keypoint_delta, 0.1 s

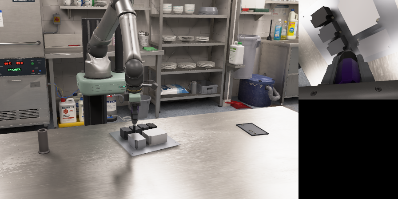R -57 458 1293, 1 97 22, 8 22 -97, 31. Base. Camera 595, 0 29 96, 100 -2 0

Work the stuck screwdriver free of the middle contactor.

R506515490496503483491492541 B500500500
